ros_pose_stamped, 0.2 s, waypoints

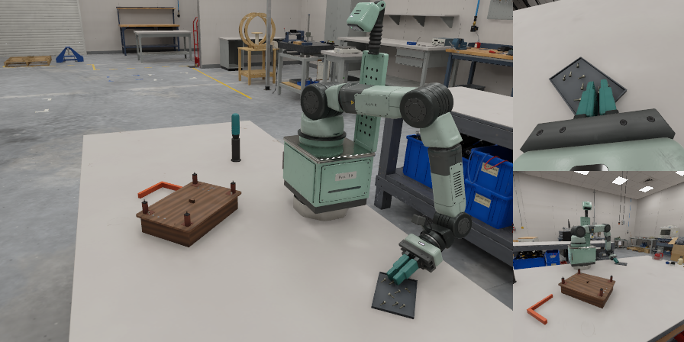R 31 444 22, 87 14 -47, 16 -99 0, 11. Camera 673 1123 659, -33 -87 -37, -94 35 1
pose: {position: {x: 0.0310, y: 0.4438, z: 0.0220}, orientation: {x: -0.854, y: -0.068, z: -0.514, w: 0.042}}
gripper: {position: 0.0111}

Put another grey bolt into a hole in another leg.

pose: {position: {x: 0.0310, y: 0.4438, z: 0.0200}, orientation: {x: -0.854, y: -0.068, z: -0.514, w: 0.042}}
